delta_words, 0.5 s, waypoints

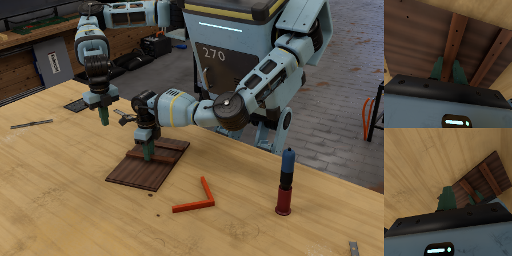R -325 682 1250, 0 100 0, 77 0 64, 0. L -177 807 1222, -1 100 -1, 34 1 94, 25. Base. Camera 836, -2 50 87, 100 3 0

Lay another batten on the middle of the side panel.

R right 0 open 1 L down 2 away 1 tipaway 0 close 25 B500500500
